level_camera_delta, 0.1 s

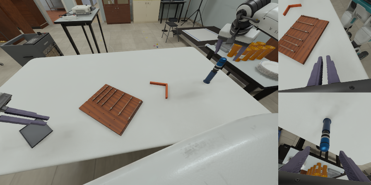R 508 272 519, 45 83 33, -60 0 80, 90. L -401 376 158, 64 77 10, 6 8 -100, 12. Base. Head -20 50. Camera 509, 0 77 64, 100 0 0

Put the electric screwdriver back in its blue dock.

L501499500501502496500 B500500500
